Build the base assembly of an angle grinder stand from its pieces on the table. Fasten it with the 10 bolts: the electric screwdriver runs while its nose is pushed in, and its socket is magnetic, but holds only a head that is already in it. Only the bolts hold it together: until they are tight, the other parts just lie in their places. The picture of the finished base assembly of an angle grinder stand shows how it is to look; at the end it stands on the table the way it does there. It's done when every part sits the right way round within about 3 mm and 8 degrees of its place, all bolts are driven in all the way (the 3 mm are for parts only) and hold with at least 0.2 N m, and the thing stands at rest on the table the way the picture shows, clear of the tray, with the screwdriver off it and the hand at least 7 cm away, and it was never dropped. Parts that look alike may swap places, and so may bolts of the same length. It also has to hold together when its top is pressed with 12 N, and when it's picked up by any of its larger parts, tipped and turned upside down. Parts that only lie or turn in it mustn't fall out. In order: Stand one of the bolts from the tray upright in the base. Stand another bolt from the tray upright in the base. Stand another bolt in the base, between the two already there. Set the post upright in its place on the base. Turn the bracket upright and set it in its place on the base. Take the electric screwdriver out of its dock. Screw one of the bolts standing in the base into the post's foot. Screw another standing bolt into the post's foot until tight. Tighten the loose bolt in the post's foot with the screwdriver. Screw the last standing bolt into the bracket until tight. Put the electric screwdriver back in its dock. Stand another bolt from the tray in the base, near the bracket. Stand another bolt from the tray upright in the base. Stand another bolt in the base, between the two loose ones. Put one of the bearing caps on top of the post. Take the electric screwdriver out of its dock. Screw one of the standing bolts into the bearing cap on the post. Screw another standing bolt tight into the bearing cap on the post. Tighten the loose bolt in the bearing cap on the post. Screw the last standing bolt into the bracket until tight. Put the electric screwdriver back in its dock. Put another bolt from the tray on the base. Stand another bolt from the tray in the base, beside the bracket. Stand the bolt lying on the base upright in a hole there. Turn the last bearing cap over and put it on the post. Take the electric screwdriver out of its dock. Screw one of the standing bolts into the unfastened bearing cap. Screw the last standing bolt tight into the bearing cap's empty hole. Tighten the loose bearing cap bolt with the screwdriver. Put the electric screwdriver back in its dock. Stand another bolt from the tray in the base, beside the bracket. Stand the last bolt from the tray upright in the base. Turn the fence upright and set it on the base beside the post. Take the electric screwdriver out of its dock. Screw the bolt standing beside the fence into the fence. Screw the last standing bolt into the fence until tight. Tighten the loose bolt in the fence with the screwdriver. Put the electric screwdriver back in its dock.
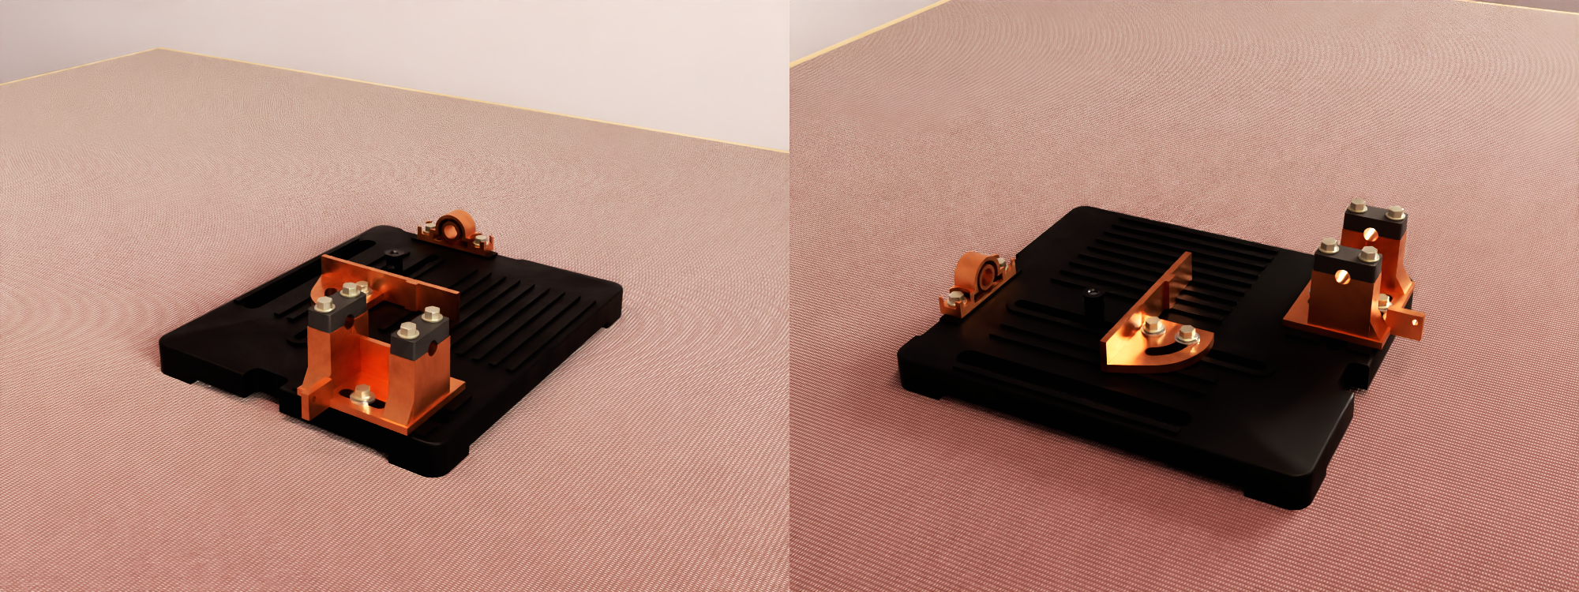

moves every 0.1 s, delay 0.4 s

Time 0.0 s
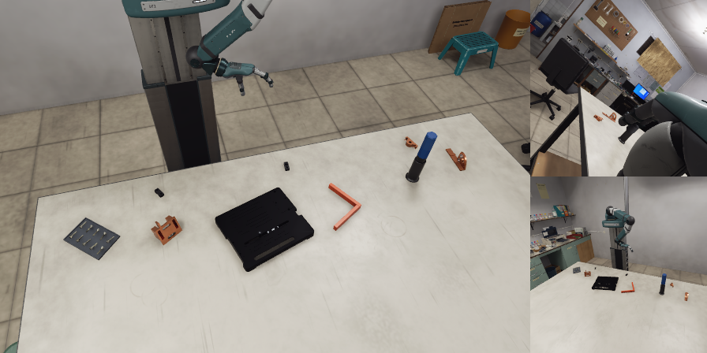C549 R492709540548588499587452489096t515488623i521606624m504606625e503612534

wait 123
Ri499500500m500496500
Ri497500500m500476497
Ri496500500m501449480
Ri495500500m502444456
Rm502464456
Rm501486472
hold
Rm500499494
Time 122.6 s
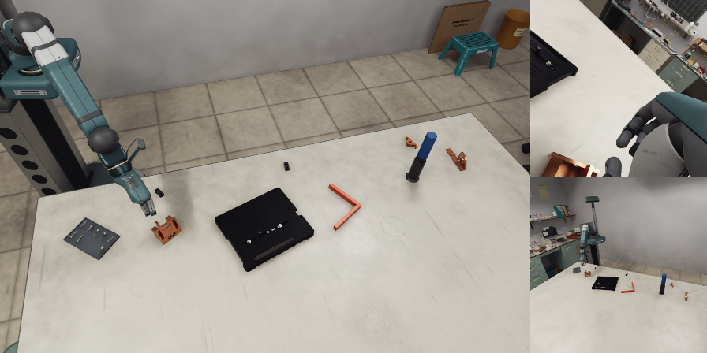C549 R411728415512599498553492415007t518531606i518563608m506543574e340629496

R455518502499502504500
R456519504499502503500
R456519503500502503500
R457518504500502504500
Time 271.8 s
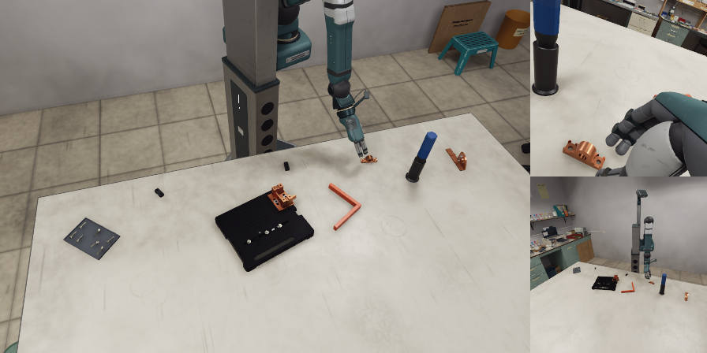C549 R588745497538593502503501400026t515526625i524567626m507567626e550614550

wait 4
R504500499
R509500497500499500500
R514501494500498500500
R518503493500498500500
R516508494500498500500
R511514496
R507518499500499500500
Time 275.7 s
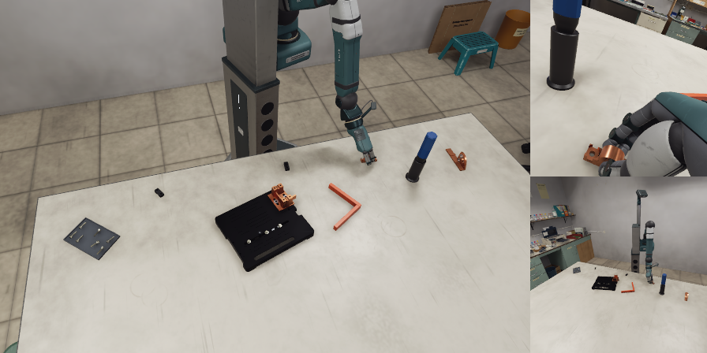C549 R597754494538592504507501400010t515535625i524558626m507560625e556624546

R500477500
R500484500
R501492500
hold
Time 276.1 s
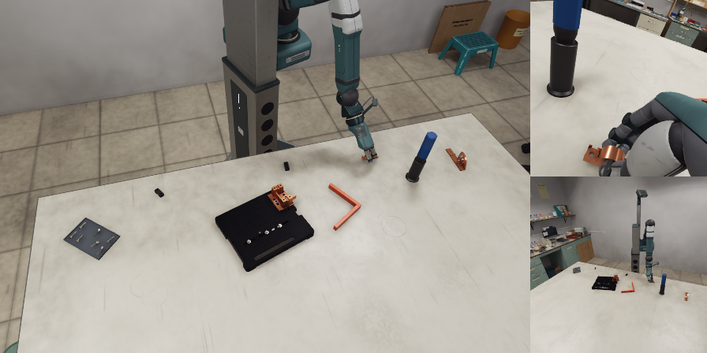C549 R597748494538592504507501400010t514535625i525558626m507560626e554619549

hold
Rt502513496
hold
hold
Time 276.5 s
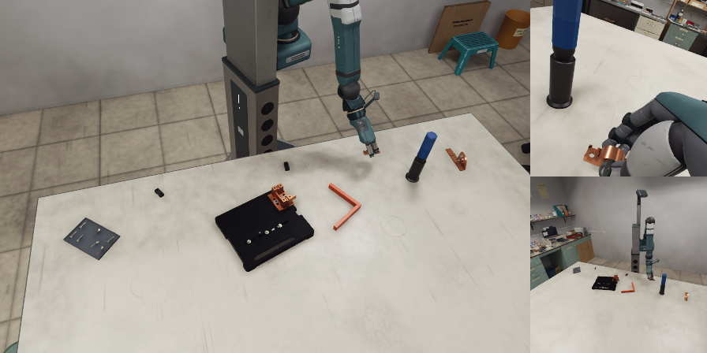C549 R597743494538592504507501400010t514534625i525558626m506560626e553615551

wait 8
B502500500
B510500500
B522500500
B529500500
B524500501
hold
hold
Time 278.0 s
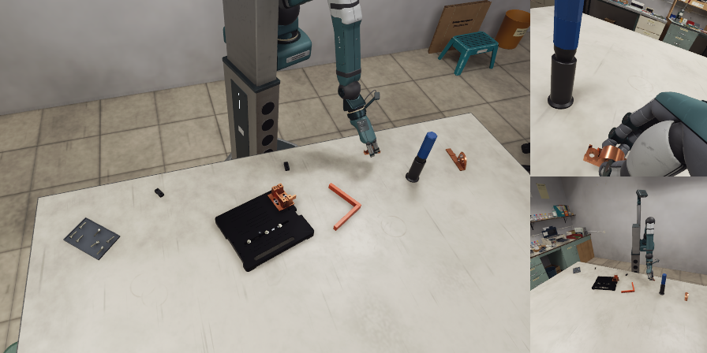C549 R599743495538592504507501400010t514534625i525558626m506560626e557615553

Rt503513496
hold
hold
R499499500500500500500t502513496
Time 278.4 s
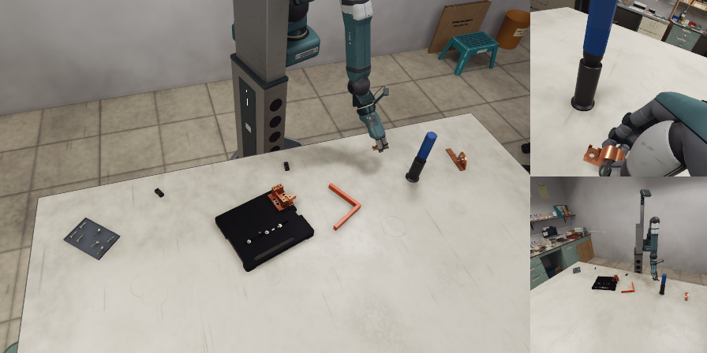C549 R606743499538592504507501400010t514534625i525558626m506560626e562615557

hold
hold
hold
hold
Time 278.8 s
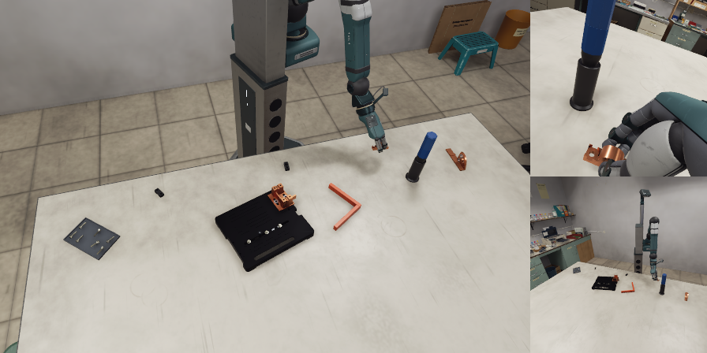C549 R606743499538592504507501400010t515534625i525558626m506560626e562615557

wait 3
R498500499
R494501496501502500500
R490503493501504499500
R485507489502506499500i498492497
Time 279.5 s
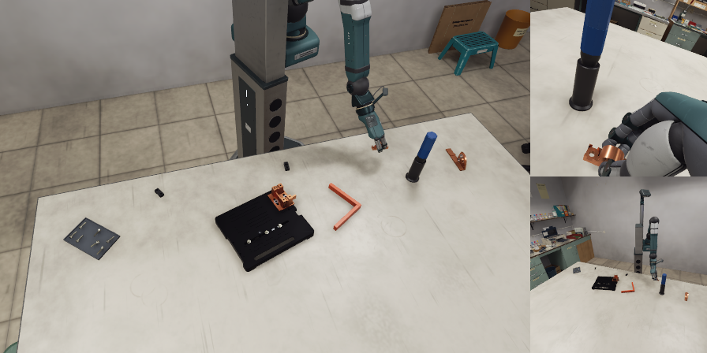C549 R606743499538592504507501400010t515534625i525558626m506560626e562615557

R483512488502507499500
R483516489502506499500
R488518493501505499500t501513496
R493516496
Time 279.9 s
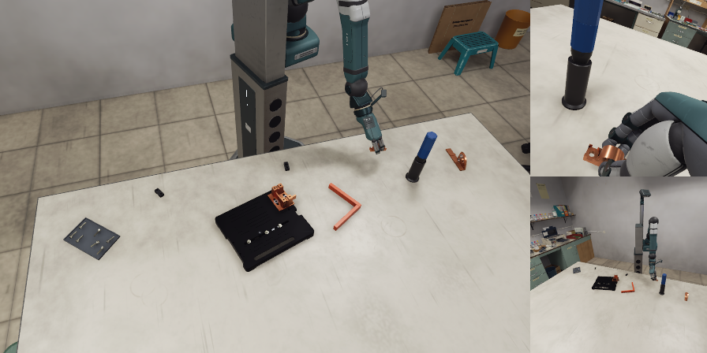C549 R602745497539592503502503400010t515534625i525558626m506560626e560616555

R497513499
R499507500
R499503500i498493498
hold
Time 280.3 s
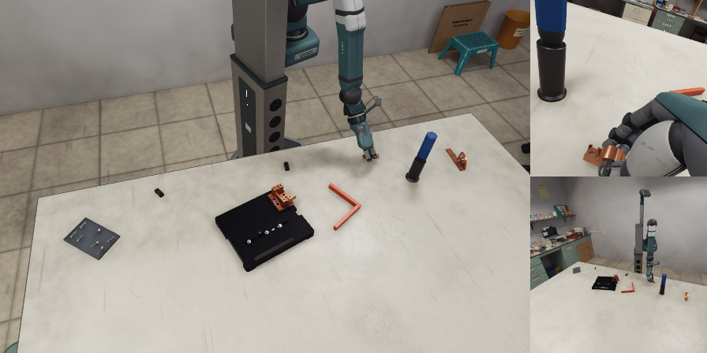C549 R597751493540591503495505400010t515534625i524558626m506560626e559621550

hold
R500500500
hold
hold
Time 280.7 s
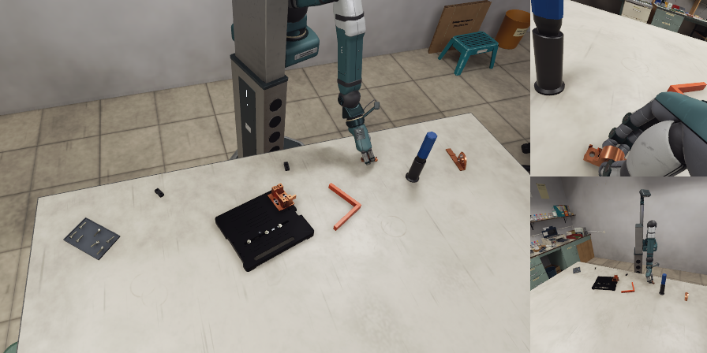C549 R597754493540592503495505400010t515534625i524558626m506560626e560623549

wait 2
Rt501510497i499494498m500494497
Rt501504499i500498499m500498499
Rt500499500i500501500m500501500
Rt500497500i500503500m500503500
Rt500496500i500505500m500505500
Rt500492500i500510500m500508500
Rt500495500i500507500m500505500
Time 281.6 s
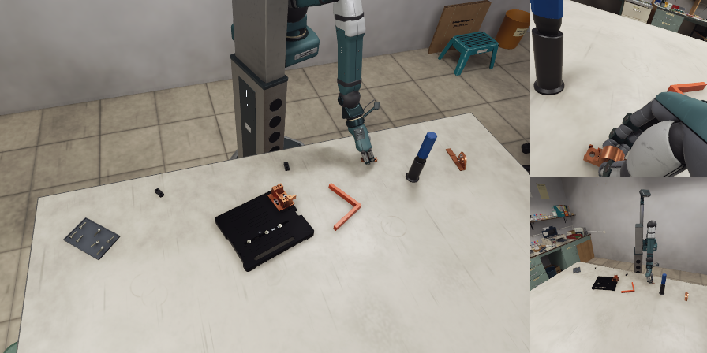C549 R597754493540592503495505400011t515534625i524558626m507560625e560623549

Rm500502500
Rt501500500i500500499
hold
hold
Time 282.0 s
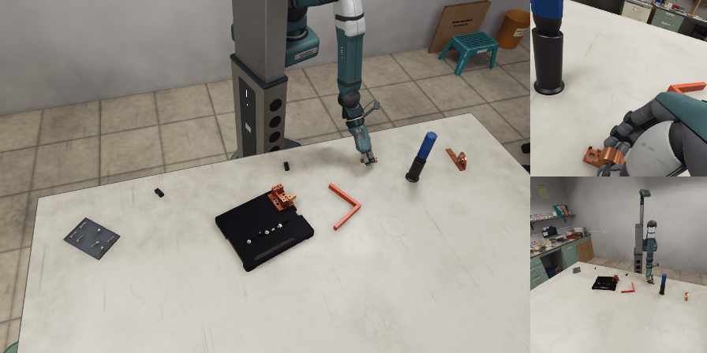C549 R597754493540592503495505400024t514528625i524566626m507567626e560623549

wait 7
R500499500
R499496500
R497491501
R489485505501502500500
R482481509501503500500
R481483510500503500500
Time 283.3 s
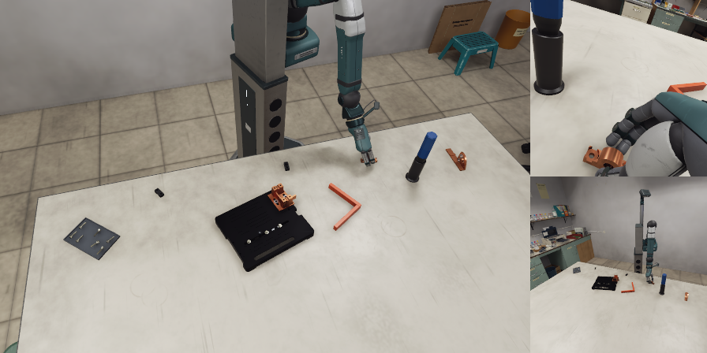C549 R597753493540592503495505400026t515527625i524567625m507567625e559622549

R484488508500502500500
R491495505
hold
R500500500
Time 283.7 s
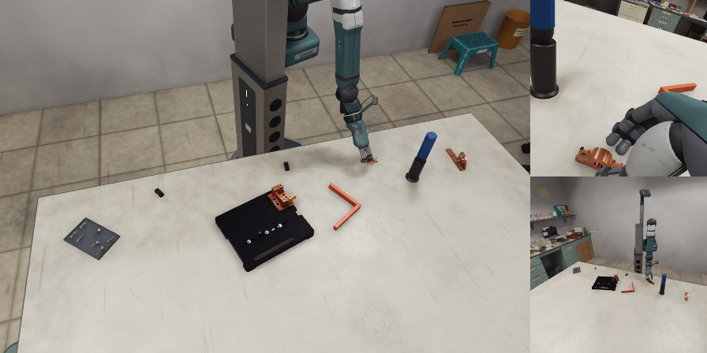C549 R591746496540591502492505400026t515527625i524567625m507567625e555616553

hold
hold
hold
hold
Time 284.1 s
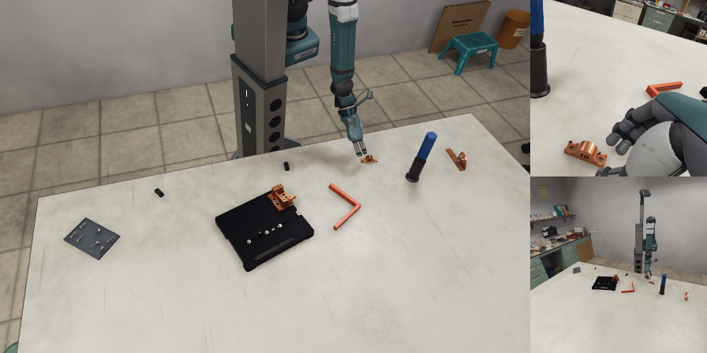C549 R589745497540592501491505401026t515527625i524567625m507567625e554614554

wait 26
R500497500
R499492500
R499486500
R500481500500500500500
R500480500
R500483500
R500489500
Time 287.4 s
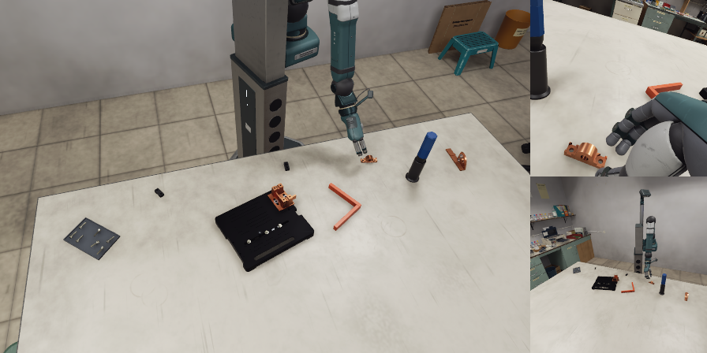C549 R589743497540592501491505401026t515527625i524567625m507567625e553612556

R500495500
hold
hold
hold
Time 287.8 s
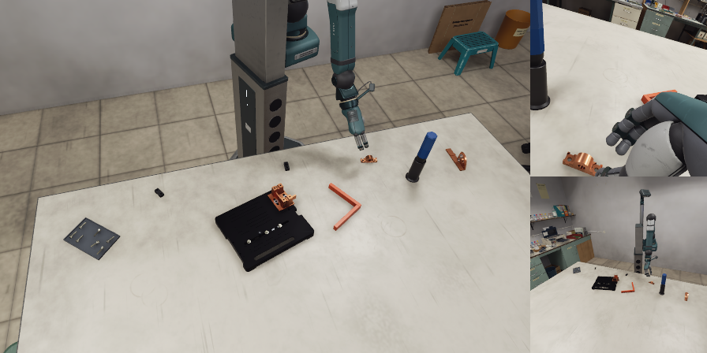C549 R588735497540592501491505401026t515527625i524567625m507567625e551607560

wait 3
B500500498
R498500499 B500500496
R497500498500501500500 B500500496
B497500498
R501500500500500500500 B491500499
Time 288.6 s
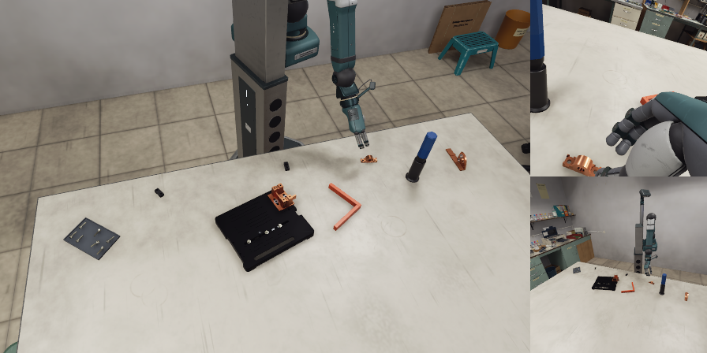C549 R588735497540592501491505401026t515527625i524567625m507567625e551607560

R501500501 B488500500
R501500501500499500500 B491500500
R502499502 B497500503
R504499503 B500500505
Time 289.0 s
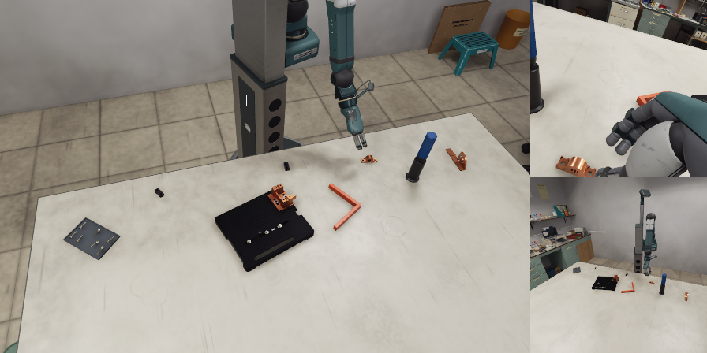C549 R586735496540592501489505401026t515527625i524567625m507567625e549607559

R503500502
hold
R499500499
R498500499
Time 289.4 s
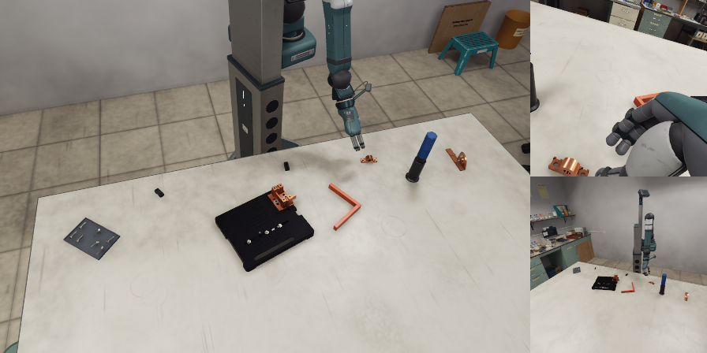C549 R585735496540592501491505401026t515527625i524567625m507567625e548607558

hold
hold
hold
hold
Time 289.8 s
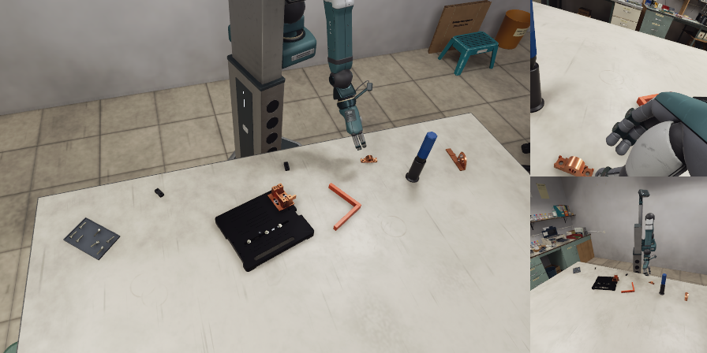C549 R586735496540592501491505401026t515527625i524567625m507567625e548607558

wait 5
R500501500
R501505501499499500500
R503511502499498501500
R505517504498496501500
R506520503497496501500
R505518503498496501500
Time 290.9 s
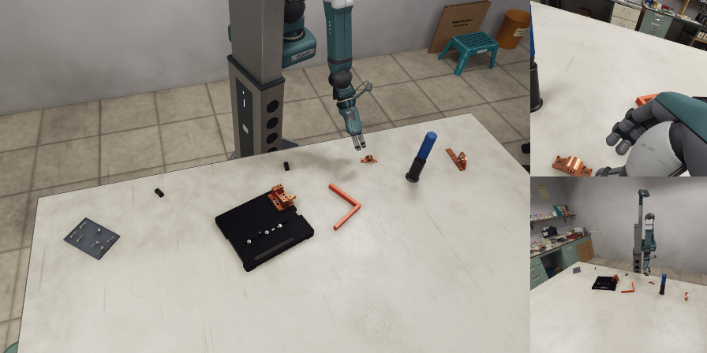C549 R585735495540592501491505401026t515527625i524567625m507567625e548607558

R504513502499497501500
R502506501
hold
R500500500
